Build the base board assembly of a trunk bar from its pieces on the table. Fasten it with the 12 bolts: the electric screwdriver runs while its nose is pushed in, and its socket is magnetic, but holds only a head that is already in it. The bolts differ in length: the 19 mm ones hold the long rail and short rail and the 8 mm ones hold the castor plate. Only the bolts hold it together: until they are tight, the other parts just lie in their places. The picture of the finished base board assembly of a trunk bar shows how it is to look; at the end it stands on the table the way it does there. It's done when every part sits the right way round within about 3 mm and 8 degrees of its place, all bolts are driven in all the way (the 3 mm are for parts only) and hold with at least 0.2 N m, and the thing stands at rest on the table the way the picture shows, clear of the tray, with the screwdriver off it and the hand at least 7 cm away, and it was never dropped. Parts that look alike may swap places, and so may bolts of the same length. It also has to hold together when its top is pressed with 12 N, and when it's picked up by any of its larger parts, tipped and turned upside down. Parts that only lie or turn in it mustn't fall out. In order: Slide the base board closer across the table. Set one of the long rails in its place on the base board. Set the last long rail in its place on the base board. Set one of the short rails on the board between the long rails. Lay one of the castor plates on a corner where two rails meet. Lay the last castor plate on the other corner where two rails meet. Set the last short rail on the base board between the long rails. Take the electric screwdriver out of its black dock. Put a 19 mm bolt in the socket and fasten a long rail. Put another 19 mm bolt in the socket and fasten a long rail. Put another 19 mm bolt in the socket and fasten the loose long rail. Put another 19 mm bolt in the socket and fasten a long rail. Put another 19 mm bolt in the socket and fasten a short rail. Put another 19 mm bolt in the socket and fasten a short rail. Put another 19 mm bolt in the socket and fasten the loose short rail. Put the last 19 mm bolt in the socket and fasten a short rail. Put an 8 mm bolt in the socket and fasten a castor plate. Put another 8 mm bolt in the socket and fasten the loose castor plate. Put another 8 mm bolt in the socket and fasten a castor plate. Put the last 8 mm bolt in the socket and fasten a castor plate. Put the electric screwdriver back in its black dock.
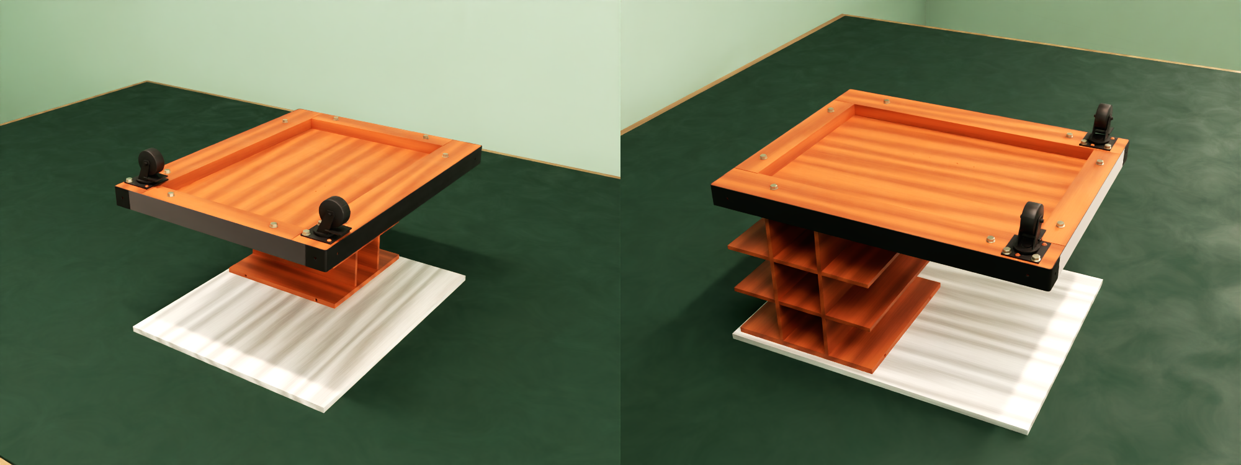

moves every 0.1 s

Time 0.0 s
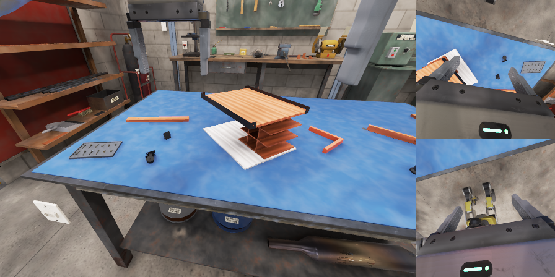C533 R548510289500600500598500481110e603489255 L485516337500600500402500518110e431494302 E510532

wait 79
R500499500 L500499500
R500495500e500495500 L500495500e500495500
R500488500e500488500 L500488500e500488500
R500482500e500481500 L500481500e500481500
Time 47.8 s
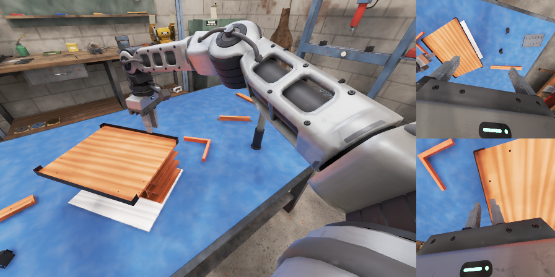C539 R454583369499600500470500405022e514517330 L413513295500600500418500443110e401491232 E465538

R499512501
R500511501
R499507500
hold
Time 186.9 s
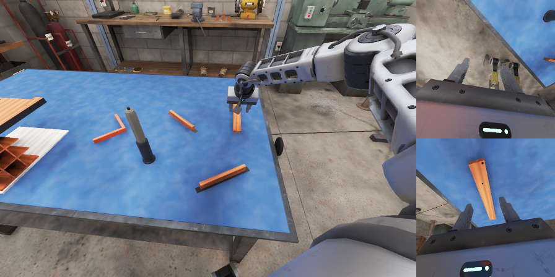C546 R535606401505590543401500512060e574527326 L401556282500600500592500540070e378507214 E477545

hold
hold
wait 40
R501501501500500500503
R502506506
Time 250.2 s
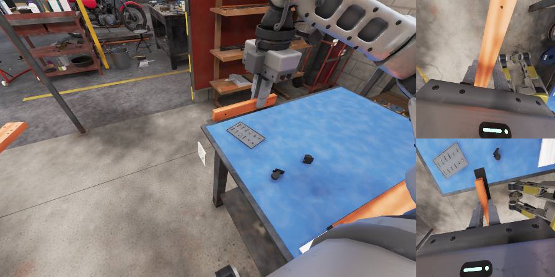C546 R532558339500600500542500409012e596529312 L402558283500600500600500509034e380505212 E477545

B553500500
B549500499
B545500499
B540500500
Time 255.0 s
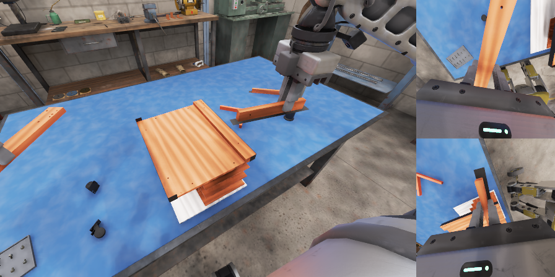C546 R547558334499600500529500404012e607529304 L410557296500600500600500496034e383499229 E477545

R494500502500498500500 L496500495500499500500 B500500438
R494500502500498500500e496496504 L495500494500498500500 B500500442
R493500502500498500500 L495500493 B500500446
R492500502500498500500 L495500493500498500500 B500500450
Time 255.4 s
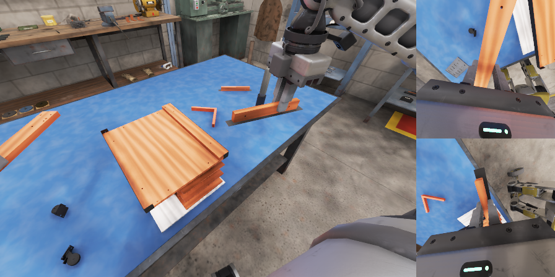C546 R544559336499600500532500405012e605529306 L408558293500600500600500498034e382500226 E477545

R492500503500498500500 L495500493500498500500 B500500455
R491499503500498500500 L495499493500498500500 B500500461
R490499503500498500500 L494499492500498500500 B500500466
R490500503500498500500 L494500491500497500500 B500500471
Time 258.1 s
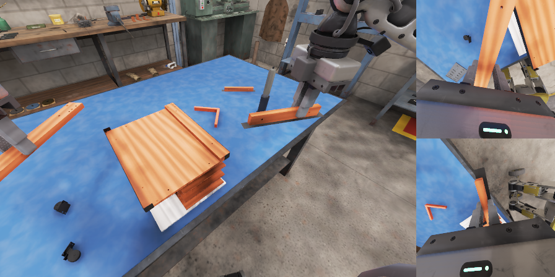C546 R558559327500600500517500401012e613529288 L418558307500600500599500483034e378505246 E491545

hold
hold
hold
hold
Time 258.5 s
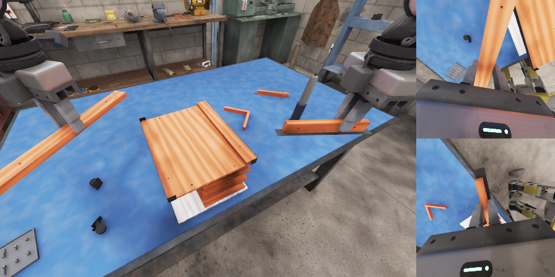C546 R572559318500600500502500400012e620529271 L430558318500600500595500469034e382505264 E500545

hold
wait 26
L502501503500498500500
L507503509500494500500
L514504518500488500500
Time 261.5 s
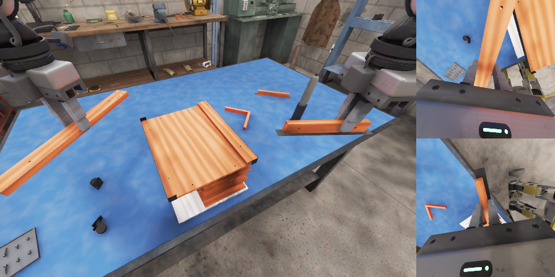C546 R572559318500600500502500400012e621529271 L432559321500600500597500474034e383504266 E500545

L522505528500482500500
L527506534500478500500
L529507536501476500500
L529507536501475500500
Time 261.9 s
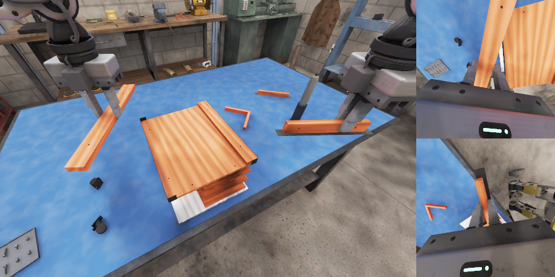C546 R572559318500600500502500400012e621529271 L442562333500600499600500502034e394500279 E500545

L529507538501475500500e537494532
L527506536501477500500
L524505530501481500500
L519504522500485500500
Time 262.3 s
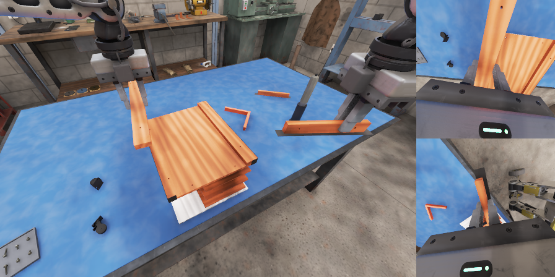C546 R572559318500600500502500400012e621529271 L455565348500600499593500538034e409499291 E500545

L513503516500490500500
L508502509501494500500
L503500504
hold
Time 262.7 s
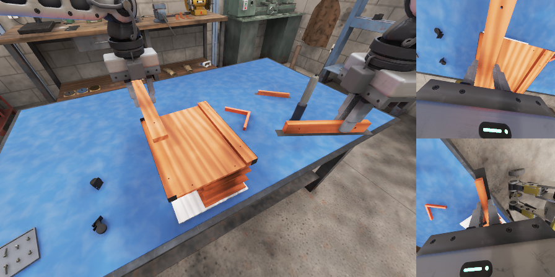C546 R572559318500600500502500400012e621529271 L457565352500600500589500545034e415500295 E500545

hold
L500500500
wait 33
L502502495
L505507488499500499500
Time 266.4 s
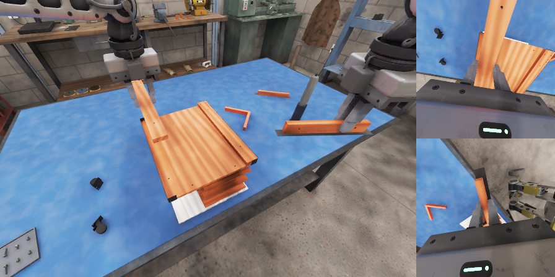C546 R572559318500600500502500400012e621529271 L458566351500600500590500545034e414500294 E500545

L508510480
L510512474
L512514471499500500500
L513517470
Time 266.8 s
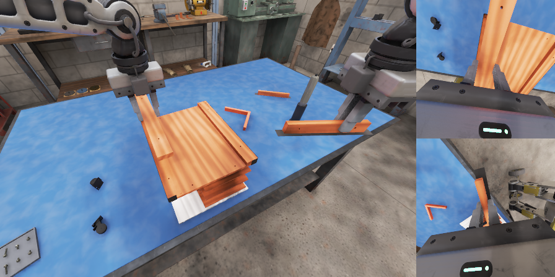C546 R572559318500600500502500400012e621529271 L461570343500600499590500545034e411500293 E500545

L512517471498500499500e497497497
L510516473
L508513479
L505511487
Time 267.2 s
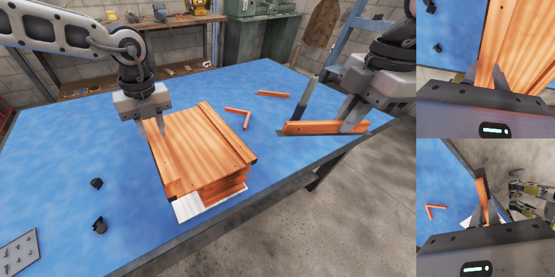C546 R572559318500600500502500400012e621529271 L466578331501600497589500545034e410499292 E500545

L503510494
L502511497
L501510499
L500508501
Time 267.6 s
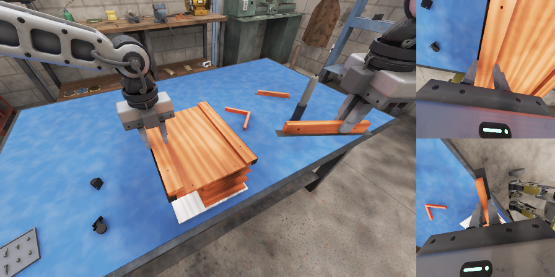C546 R572559318500600500502500400012e621529271 L467583328501600497589500545034e411501293 E500545

L500505502
L500502503
L499500503
L499501502
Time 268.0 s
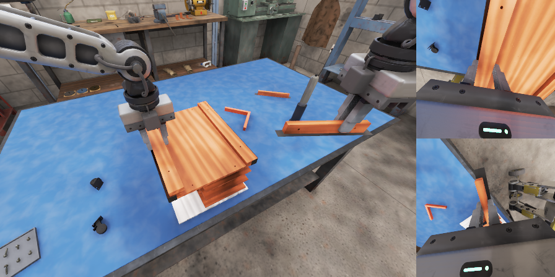C546 R572559318500600500502500400012e621529271 L467584329501600497589500545034e411501293 E500545

L499502502501500500500
L499504502502500501500
hold
L498502501501500501500
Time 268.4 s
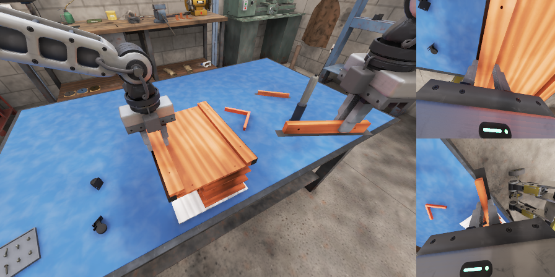C546 R572559318500600500502500400012e621529271 L467585329500600499589500545034e411501294 E500545

L497502500
L496501500
L495500500e494506499
L496500500500499501500
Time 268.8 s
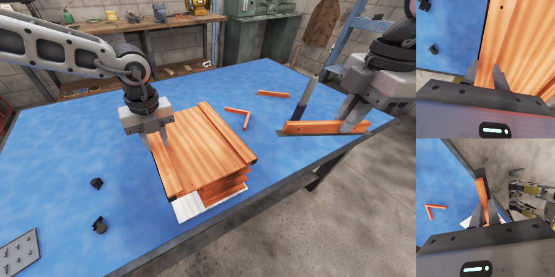C546 R572559318500600500502500400012e621530271 L466585329500600499590500544034e410502293 E500545

L497501500499499503500e500506502
L498502501498499504500
L498503501498499505500
L499502501498500505500
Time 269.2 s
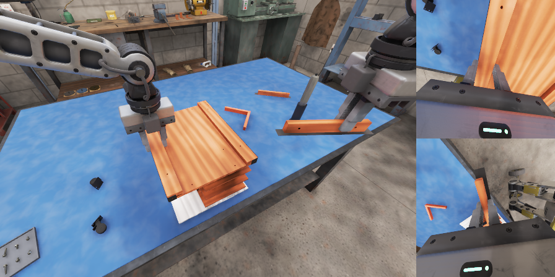C546 R572559318500600500502500400012e620529271 L466586328495600497589505545034e412503295 E500545

L499502501498500505500
L499502501498500504500
L499502501498500503500
hold
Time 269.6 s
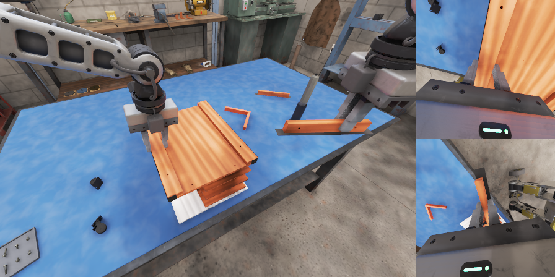C546 R572559318500600500502500400012e620529271 L466586328490599494589512544034e415503297 E500545

hold
hold
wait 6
L499501501501500500514
L499501501501500500512
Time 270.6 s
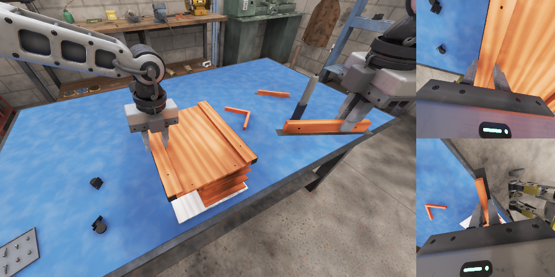C546 R572559318500600500502500400012e620529271 L466586328489599494589512544035e415503297 E500545

hold
hold
L500497500
L501492500
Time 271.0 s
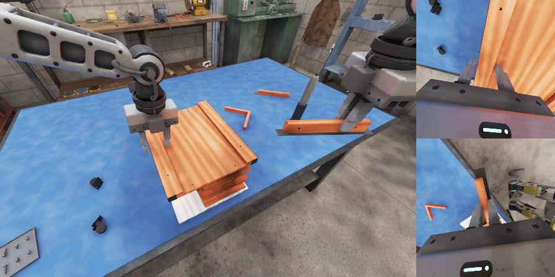C546 R572559318500600500502500400012e621529271 L466586329489599494589512544046e415503296 E500545

L501485500
L502479500500500499506
L502473500501500498509
L501466501502500496500
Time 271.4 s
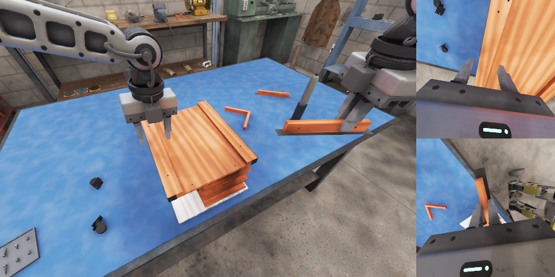C546 R572559318500600500502500400012e621529271 L467578329491599495589510544055e414500294 E500545

L500463501503500494504
L501466501503500494500
L502473501502500496500
L502481501501500497500
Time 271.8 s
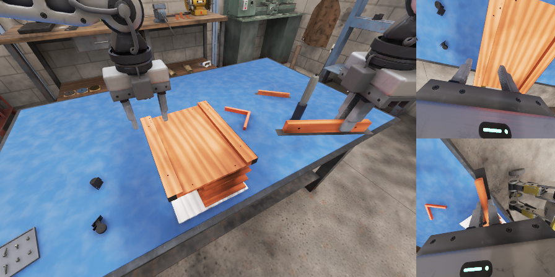C546 R572559318500600500502500400012e621529271 L467563329499600499589502545059e410495289 E500545

L500489500
hold
L500499500500500500504
hold
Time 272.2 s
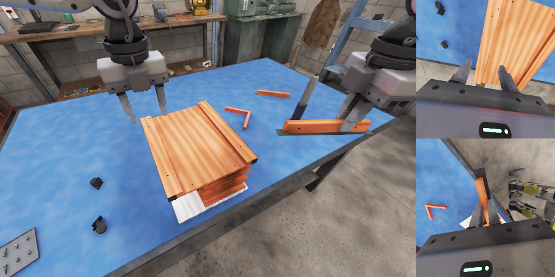C546 R572559318500600500502500400012e621529271 L467560329500600500589500545062e409495288 E500545

hold
L500501500500500500497
hold
hold
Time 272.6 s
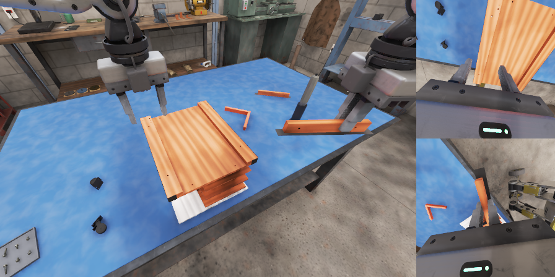C546 R572559318500600500502500400012e621529271 L467560329500600500589500545060e409495288 E500545

hold
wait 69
R500494500 L502498501499500498500
R499486500e499489501 L504496502498501494500
R494478502499497502500e497481503 L507494504496503491500
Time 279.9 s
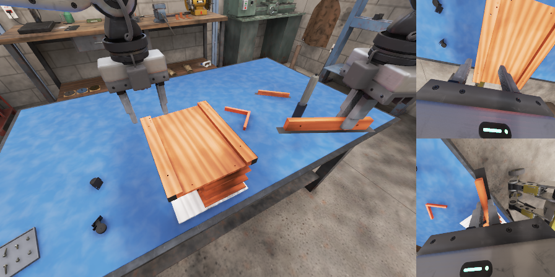C546 R572556318499600500502500400012e620528271 L468560330504600498590497544060e408496288 E500545

R488474503498493504500e494478506 L509493505494504488500
R477480505497487508500e491482510 L510492506494504486500
R465490506496482512500 L510491506494504486500
R457501507496478515500 L510491506494504486500
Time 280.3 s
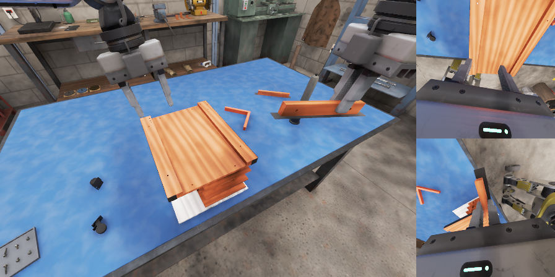C546 R565548319491600496516498401012e616520276 L471557332520598490590486540060e406500290 E500545

R453508509497477517500 L510491506494504486500
R452510509498477518500 L510491505495504486500
R453509507499477519500 L511491505495503486500
R455509508501478519500e484512518 L511491505495503485500
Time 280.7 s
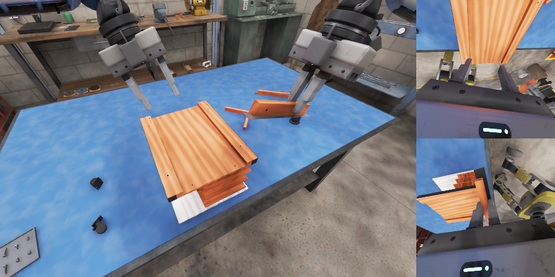C546 R542552323468593484552503415012e609525286 L476552334540589479588469537060e406506292 E500545

R457509511502479520500 L511490505495504485500
R456510512503480520500 L510491506496503485500
R455510511504480521500 L511492506496503486500
R453509510506481521500 L512491505496503486500
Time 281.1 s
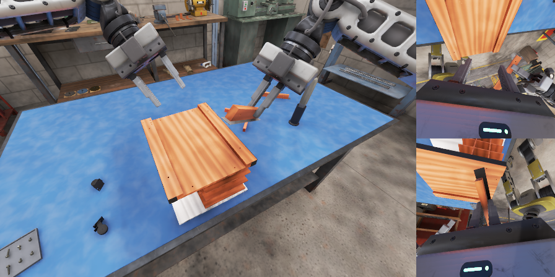C546 R523558328448582474572525435012e600534293 L481550337557577471581453535060e406512295 E500545

R453509508507482522500 L513492503496503486500
R457508507507484521500 L512495502496502487500
R463507507507486519500 L511498500497502490500
R473505505505490515500 L510501498498501494500
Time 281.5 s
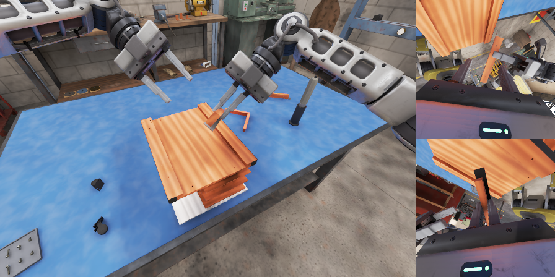C546 R505561332433567467573553457012e590544299 L486548337569563465572441535060e408518297 E500545

R482503503504494510500 L509503497
R491501501503497505500 L506504497500500499500
R497501500501499502500 L504503497
hold
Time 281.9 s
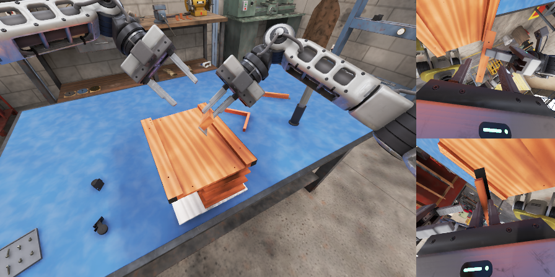C546 R500562333429561466570562464012e586547300 L489549336571561464571439535060e408519298 E500545

L501501499
hold
hold
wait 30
L501500499500500500493
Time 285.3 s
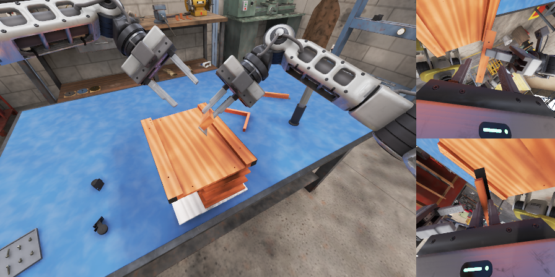C546 R500562333429561466570561464012e587547300 L489550336570561464571439535060e408519298 E500545

L505503495
L509506490500501500483
L514509485
L517509483
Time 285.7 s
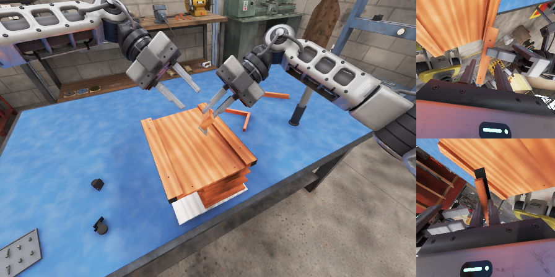C546 R500562333429561466570561464012e587547300 L493552332570561464571439535041e407520297 E500545

L514509485
L511508490
L509508493
L509507495500501500503
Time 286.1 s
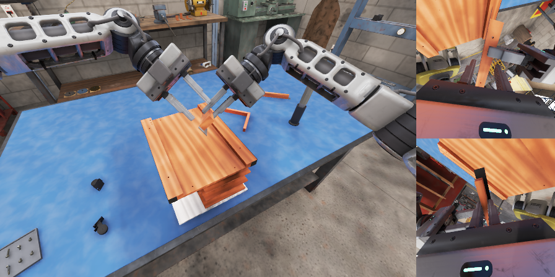C546 R500562333429561466570561464012e587547300 L498555327570561464571439535041e407521297 E500545

L508507496
L507506497500500500494
L504504497
hold
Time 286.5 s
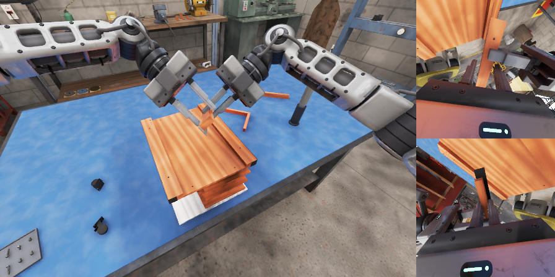C546 R500562333429561466570561464012e587547300 L501558326570561463572439534038e408521298 E500545

hold
hold
L500500500500500500462
hold
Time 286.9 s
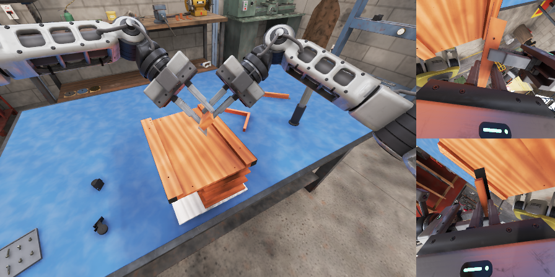C546 R500562332429561466570562464012e587547300 L501558326570561463571439534024e408522298 E500545

hold
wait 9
R500500500500500500514
hold
hold
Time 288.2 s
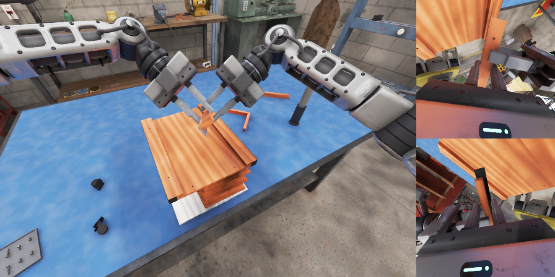C546 R500562333429561466570562464026e587547300 L501558326570561463572439534024e408522298 E500545

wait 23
R501499501
R506495503
R513489505500500500504
R525483507500500498500
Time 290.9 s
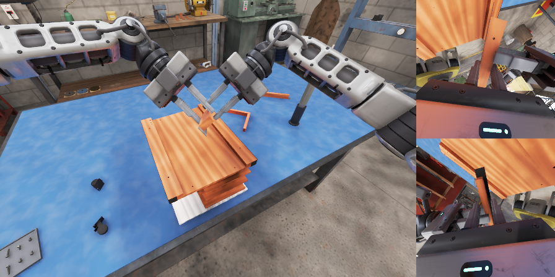C546 R503560334429561466570562464030e587546300 L501558326570561463572439534024e408522298 E500545

R535481508499502495500
R543483504499505490500
R547490498498507485510 L498500500
R548499492498510481500 L492500500504502502500
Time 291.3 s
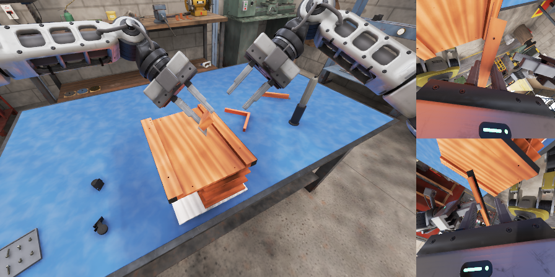C546 R520553335435570469575551458040e595539297 L501558326570561463572439534024e408522298 E500545

R548505488499512478508 L484501500508505504500
R547507484500514477500 L472503500513509507500
R546507483500515476507 L461504501517511509500
R548508483501516477500 L455505502520514511500
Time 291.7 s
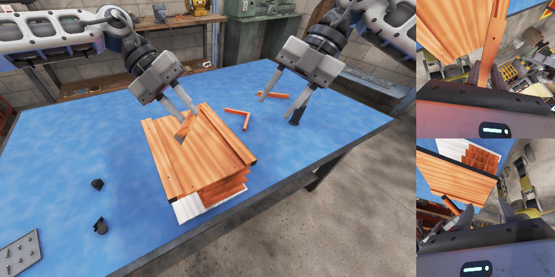C546 R540556329456588479577525442055e607533288 L490559326560573468580441515024e403518295 E500545

R550508483503517477508e526487473 L453505503520516512500
R550508483504517478500 L452503503518516513500
R547506484505517479505 L451500502517517513500
R541505487505515482500 L451500504516518514500
